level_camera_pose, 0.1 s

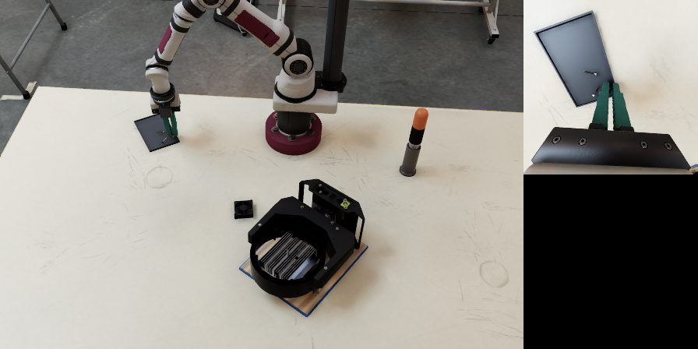R -275 1241 1328, 5 100 6, 100 -6 8, 6. Camera 1267, 0 73 68, 100 0 0
R431810582505600506600494508006

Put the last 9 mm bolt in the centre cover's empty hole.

R434807578513599509599487500000
